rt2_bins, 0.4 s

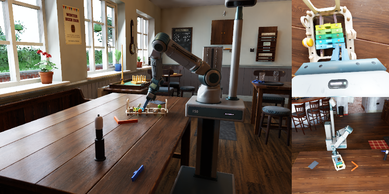R -2 -468 47, 13 -42 -90, -96 -29 0, 6. Base. Camera 1532 97 444, -92 -33 -19, -34 94 0

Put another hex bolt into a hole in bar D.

0 128 128 128 128 128 128 206 128 128 128
